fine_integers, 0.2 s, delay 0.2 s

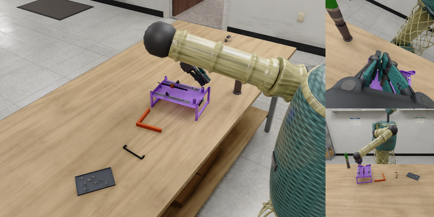R 426 -630 148, -66 20 -72, 30 95 0, 5. Base. Camera 414 646 946, 14 -78 -61, -99 -15 -3
42563,-63045,14829,-3619,-23547,-1388,504,0,0,0

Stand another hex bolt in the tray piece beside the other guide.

41996,-63029,14257,-3619,-23547,-1391,0,0,3,-2
